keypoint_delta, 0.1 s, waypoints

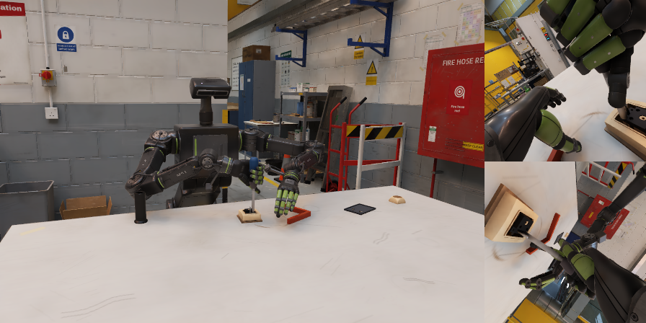R 86 320 1231, 77 26 -58, 56 16 82, 0, tips 67 95 79, 21 35 80, 5 28 68, -11 25 63, -27 39 74. L 134 419 1210, -24 88 -40, 11 44 89, 85, tips 15 3 125, 21 -97 125, 4 -97 125, -12 -98 122, -28 -97 106. Base. Camera 468, 0 19 98, 100 -1 0

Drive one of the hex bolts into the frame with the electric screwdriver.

R501511500498502500498502500t497501501i500500495m500502495r500503496l500501498 L499499499502503507502501498t500500500i500500500m500500500r500500500l500498499 B500500500
